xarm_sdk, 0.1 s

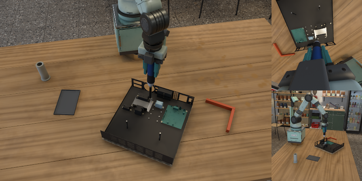R 413 -18 232, 2 -2 -100, -53 -85 1, 32. Camera 1050 -164 892, -64 8 -76, 15 99 -2
arm.set_servo_cartesian([412.9, -18.5, 232.4, 179.6, -1.6, -32.3])
arm.set_gripper_position(292)

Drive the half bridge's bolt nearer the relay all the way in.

arm.set_servo_cartesian([411.9, -19.3, 230.9, 179.6, -1.6, -32.3])
arm.set_gripper_position(203)
